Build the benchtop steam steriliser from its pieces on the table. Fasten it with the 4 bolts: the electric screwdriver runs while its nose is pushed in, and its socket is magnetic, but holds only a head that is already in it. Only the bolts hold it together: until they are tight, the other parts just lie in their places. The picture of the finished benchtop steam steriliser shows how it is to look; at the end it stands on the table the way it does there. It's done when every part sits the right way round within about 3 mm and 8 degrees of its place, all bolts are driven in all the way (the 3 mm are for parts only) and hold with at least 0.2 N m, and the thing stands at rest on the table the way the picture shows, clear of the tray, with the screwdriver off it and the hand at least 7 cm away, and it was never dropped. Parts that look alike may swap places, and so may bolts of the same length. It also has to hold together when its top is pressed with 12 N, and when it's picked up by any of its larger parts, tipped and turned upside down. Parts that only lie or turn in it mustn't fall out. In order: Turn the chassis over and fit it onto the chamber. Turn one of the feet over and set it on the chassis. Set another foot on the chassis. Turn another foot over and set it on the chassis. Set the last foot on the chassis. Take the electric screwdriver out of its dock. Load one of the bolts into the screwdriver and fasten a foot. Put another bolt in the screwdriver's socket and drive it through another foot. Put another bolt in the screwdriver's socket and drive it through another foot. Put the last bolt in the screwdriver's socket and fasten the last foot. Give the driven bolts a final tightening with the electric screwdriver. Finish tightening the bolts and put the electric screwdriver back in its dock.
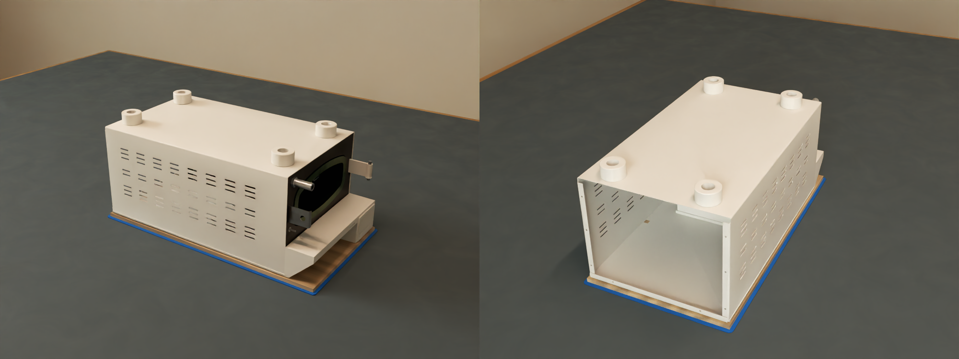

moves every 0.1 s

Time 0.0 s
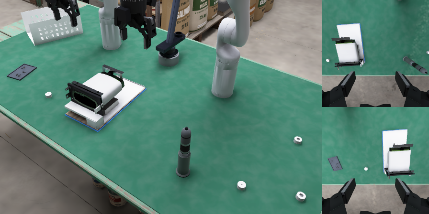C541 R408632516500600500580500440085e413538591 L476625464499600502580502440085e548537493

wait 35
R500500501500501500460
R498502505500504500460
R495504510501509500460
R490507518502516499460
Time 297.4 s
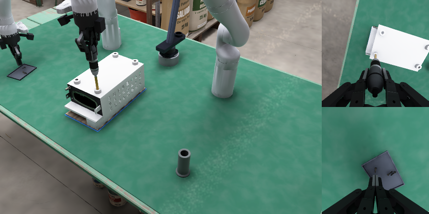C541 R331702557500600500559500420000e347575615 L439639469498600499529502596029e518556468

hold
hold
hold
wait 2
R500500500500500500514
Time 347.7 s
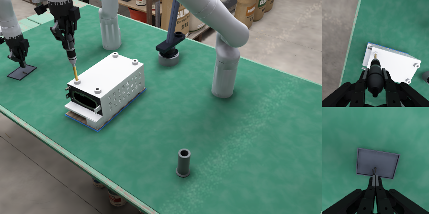C541 R336699545500600500525500597000e381557569 L417636483499600499529502596029e495567478

hold
hold
hold
hold
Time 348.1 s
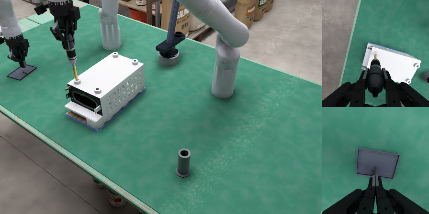C541 R336699545500600500525500597000e381557569 L417636483499600499529502596029e495567478

hold
hold
hold
hold
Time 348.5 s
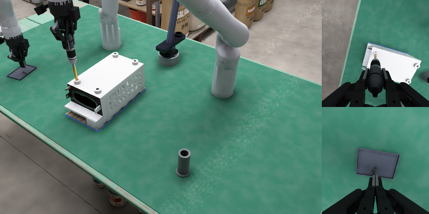C541 R336699545500600500525500597000e381557569 L417636483499600499529502596029e495567478

hold
hold
hold
hold
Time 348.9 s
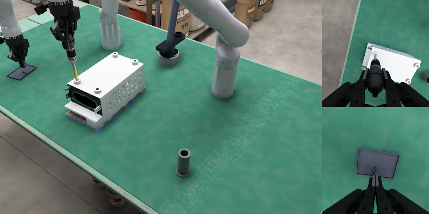C541 R336699545500600500525500597000e381557569 L417636483499600499529502596029e495567478

hold
hold
L500503500
L500504500
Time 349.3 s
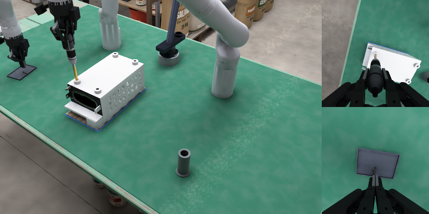C541 R336699545500600500525500597000e381557569 L417637483499600499529502596029e495567478

L500505500
L501505499
L501506499
hold
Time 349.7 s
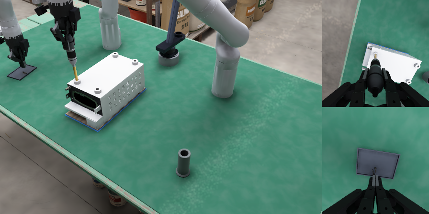C541 R336699545500600500525500597000e381557569 L417637483498600499529501596029e495567477

L500506500
hold
hold
hold
